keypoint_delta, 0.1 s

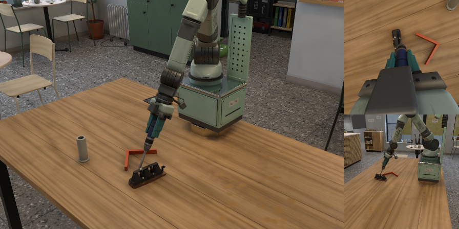R -86 700 1251, -35 90 -27, -60 0 80, 31. Camera 883, -1 45 89, 100 1 0

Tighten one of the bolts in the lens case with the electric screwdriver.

R499498502481500525518500475
